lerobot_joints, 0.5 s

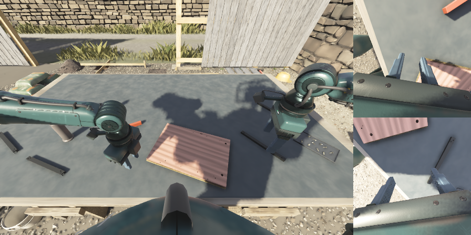R joints 113 70 -113 119 -84 85 -22, 385 -306 152, 0 0 -100, 94 -34 0, 80. L joints 98 46 -111 126 86 -74 151, 349 157 75, 0 0 -100, 95 -33 0, 34. Torso joints 326. Base. Head 0 43. Camera 112 0 499, 73 0 -68, 0 -100 0
{"right_j1.pos": 112.7, "right_j2.pos": 69.7, "right_j3.pos": -112.6, "right_j4.pos": 119.2, "right_j5.pos": -83.8, "right_j6.pos": 85.2, "right_j7.pos": -22.2, "right_grip.pos": 73, "left_j1.pos": 97.9, "left_j2.pos": 45.8, "left_j3.pos": -111.2, "left_j4.pos": 125.9, "left_j5.pos": 85.7, "left_j6.pos": -74.2, "left_j7.pos": 150.7, "left_grip.pos": 31, "t1.pos": 325.9, "forward.pos": 0.0, "left.pos": 0.0, "turn_left.pos": 0.0, "pan.pos": 0.1, "tilt.pos": 42.9}

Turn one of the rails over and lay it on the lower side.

{"right_j1.pos": 112.7, "right_j2.pos": 69.6, "right_j3.pos": -112.5, "right_j4.pos": 119.2, "right_j5.pos": -83.8, "right_j6.pos": 85.2, "right_j7.pos": -22.0, "right_grip.pos": 73, "left_j1.pos": 97.9, "left_j2.pos": 45.8, "left_j3.pos": -111.2, "left_j4.pos": 125.8, "left_j5.pos": 85.8, "left_j6.pos": -74.2, "left_j7.pos": 150.6, "left_grip.pos": 31, "t1.pos": 325.9, "forward.pos": 0.0, "left.pos": 63.8, "turn_left.pos": 0.0, "pan.pos": 0.0, "tilt.pos": 42.9}
